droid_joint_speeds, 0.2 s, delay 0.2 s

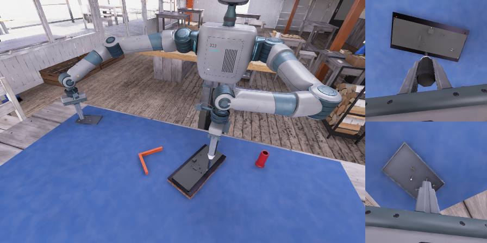R joints 54 80 -82 56 -79 64 -78, 422 -822 29, 0 0 -100, 78 -62 -1, 0. L joints 82 23 -87 102 -98 91 -15, 577 53 178, 0 0 -100, -100 6 0, 32. Torso joints 737. Base. Camera 1121 57 726, -77 -20 -61, -29 96 4

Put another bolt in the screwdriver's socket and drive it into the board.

[0.00, 0.00, 0.00, 0.00, 0.00, 0.00, 0.00, 1.00, -0.03, -0.01, -0.02, -0.01, -0.03, -0.02, 0.00, 0.83, 0.000, 0.000, 0.000, 0.00]
